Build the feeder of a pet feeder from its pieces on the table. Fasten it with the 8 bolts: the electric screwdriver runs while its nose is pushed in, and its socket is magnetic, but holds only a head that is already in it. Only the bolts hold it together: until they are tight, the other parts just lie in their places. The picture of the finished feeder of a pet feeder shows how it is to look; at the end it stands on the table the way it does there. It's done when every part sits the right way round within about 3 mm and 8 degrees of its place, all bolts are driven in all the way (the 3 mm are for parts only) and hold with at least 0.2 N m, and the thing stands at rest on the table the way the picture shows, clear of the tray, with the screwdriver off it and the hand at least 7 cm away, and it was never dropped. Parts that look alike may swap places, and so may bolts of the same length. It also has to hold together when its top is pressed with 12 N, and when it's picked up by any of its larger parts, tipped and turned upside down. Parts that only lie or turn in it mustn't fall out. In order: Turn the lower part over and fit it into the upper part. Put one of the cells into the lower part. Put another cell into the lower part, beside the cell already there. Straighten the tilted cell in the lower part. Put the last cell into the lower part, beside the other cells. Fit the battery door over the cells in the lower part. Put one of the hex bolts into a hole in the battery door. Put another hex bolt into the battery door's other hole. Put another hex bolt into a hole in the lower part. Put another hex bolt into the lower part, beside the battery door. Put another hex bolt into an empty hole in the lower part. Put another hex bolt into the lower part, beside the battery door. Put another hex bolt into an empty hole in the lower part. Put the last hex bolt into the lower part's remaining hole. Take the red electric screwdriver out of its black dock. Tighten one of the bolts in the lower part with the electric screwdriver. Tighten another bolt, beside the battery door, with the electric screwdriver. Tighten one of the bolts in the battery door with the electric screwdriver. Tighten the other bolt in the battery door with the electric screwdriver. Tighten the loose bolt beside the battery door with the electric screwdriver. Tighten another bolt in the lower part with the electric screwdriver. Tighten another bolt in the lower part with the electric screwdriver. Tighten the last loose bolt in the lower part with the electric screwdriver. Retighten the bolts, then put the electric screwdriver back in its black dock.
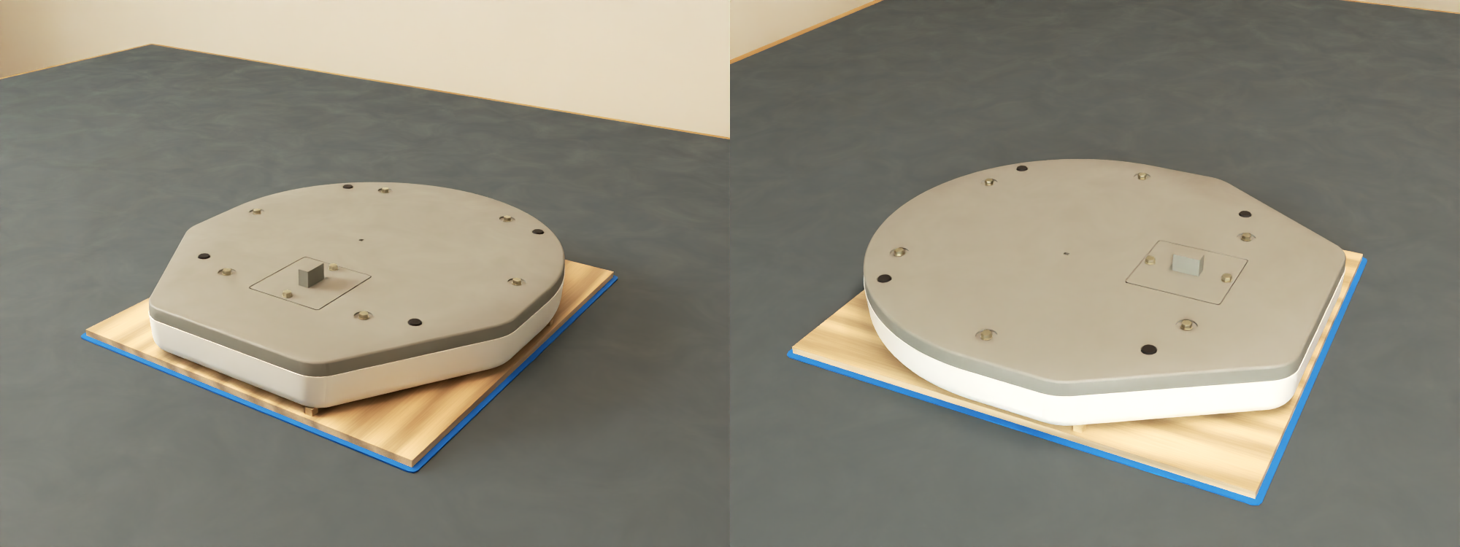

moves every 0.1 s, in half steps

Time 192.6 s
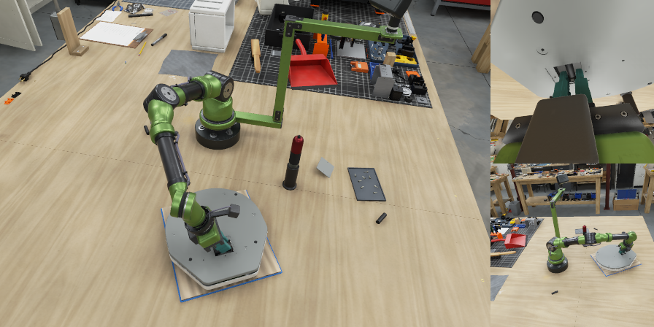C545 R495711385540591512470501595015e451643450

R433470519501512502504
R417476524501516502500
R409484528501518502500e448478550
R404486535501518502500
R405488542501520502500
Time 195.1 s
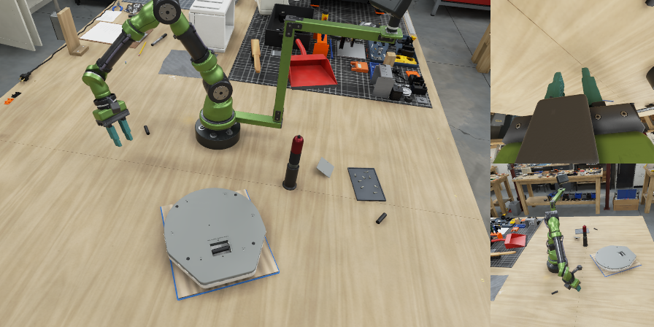C545 R409706481526593475568501574036e451601504

R504518600503528500500e511494501
R510520603503528500500e506496501
R518522601503528500500e502500499
R525524596503528500504e497502497
R527524587501528502500e491504495
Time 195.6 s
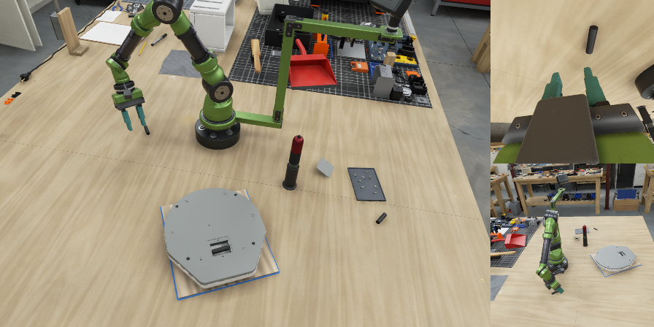C545 R413711505519594471583500555040e452601504

R530522574501524502500e486508493
R523516551503516500500
R514510530502510499500e492504496
R507504515
hold
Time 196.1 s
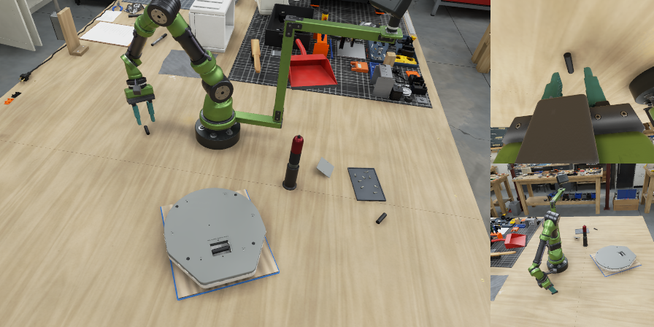C545 R418715518515594469590500543040e450602503

hold
hold
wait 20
R500500500501500502503
R497504500505500503500
R497508500509502505491
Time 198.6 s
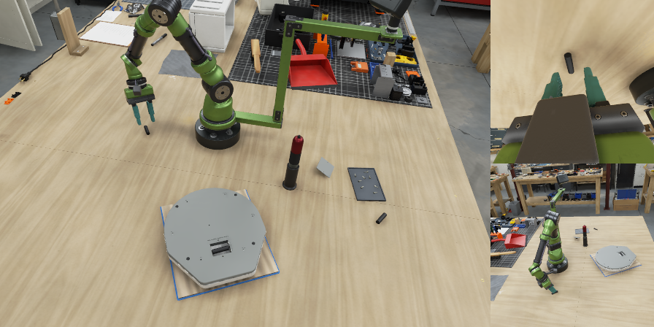C545 R418715518514595470590500543040e450602503

R499514498522504511500
R500520497534504516483
R500524497537504516500
R499524498531504513481
R499522498518502509500
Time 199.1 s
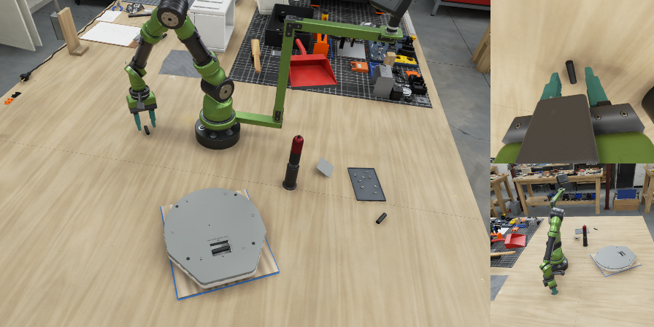C545 R418720517502600496592500540043e457601495

R500520500508500504500
R500514500
R500508500500500500476
hold
hold
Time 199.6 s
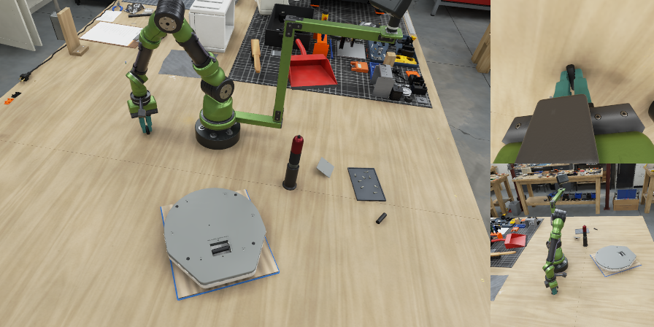C545 R418723517500600500592500540011e455602493

hold
hold
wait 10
R500496500
R499490498
R499480496500498500500
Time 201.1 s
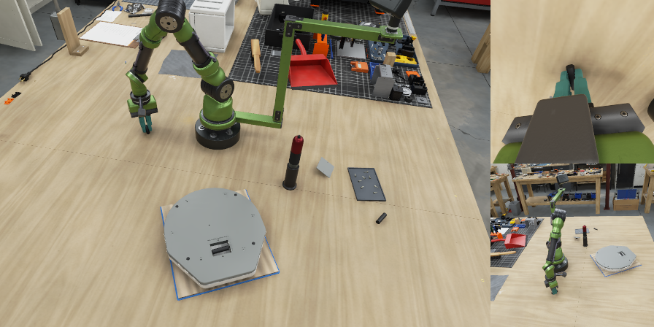C545 R418722517500600500592500540011e456602493

R498466494500494500500
R492458481500480500500
R484460464500462500500
R478466448500446500500
R472470435500432500500
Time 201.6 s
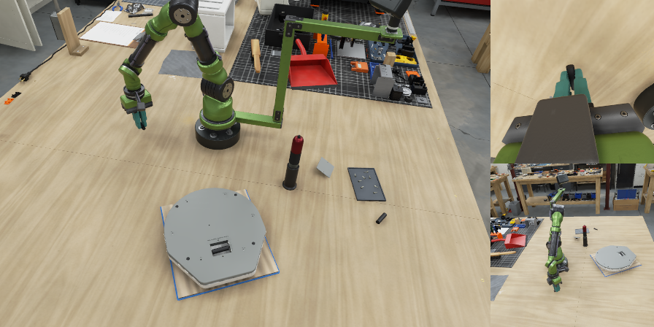C545 R415713509500600500578500563011e465598496

R472474425500424500500
R474478418500422500500
R481482414500420500500
R487484412500420500500
R493486410498422501500
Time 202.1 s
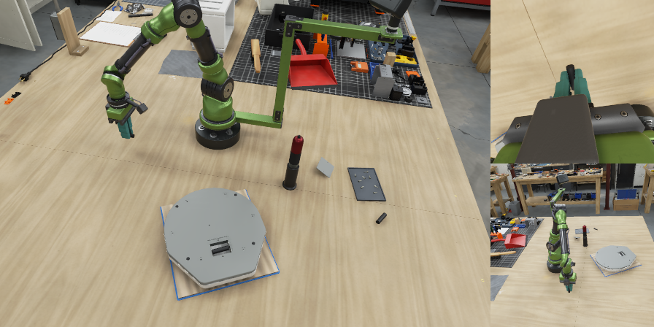C545 R408707487500600501515499599011e466598493

R498486409498422501500
R504486407500420500500
R509488404499420498500
R515492402499422498500
R523494401500422500500
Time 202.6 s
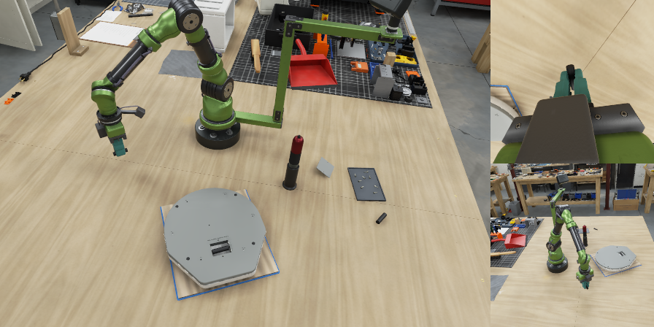C545 R409703462500600500444500583011e466600488

R531496399500422500500
R537496400498422501500
R543496405498422501500
R550496407500424500500
R556498410500424500500
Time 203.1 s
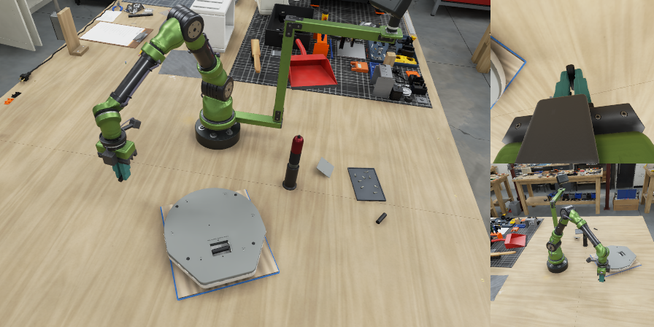C545 R420702435500600501403499523011e467603481

R560500415499424498500
R564500417499426498500
R568500419500430500500
R572502423500430500500e518518465
R576506425498430501500
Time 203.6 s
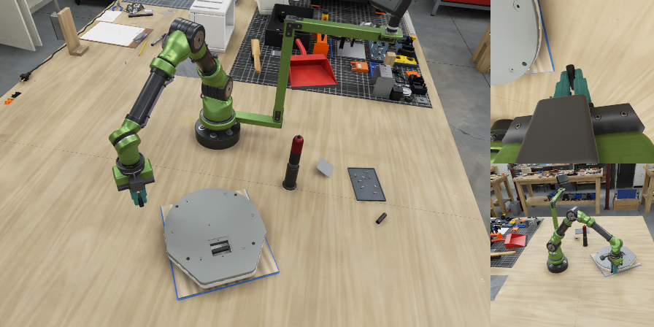C545 R437702412500600501410500456011e469607472

R581506431497430500500
R584506436499432498500
R587504439500434500500
R591504444500434500500
R592506448500436500500
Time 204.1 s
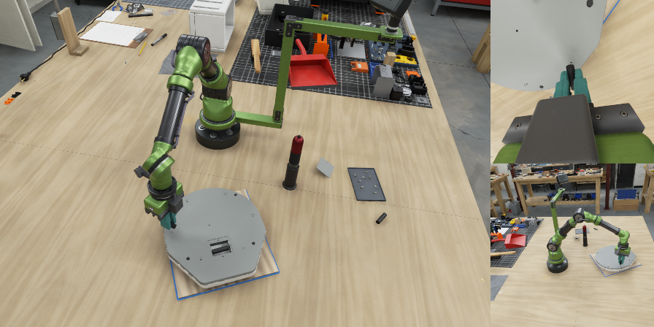C545 R460704394500600500455500411011e474613463

R597508454500436500500
R599510460500436500500
R600512464499438498500
R594512469499444498500
R585512474498450501500
